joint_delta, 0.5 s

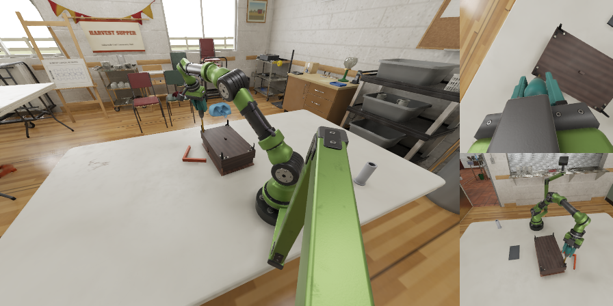R joints 7 40 -26 56 -31 92 37, 494 -262 247, 1 -37 -93, -100 0 -1, 39. Camera 16 421 561, 33 -73 -60, -91 -41 0

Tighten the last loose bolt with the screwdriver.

R501501501506502495503461
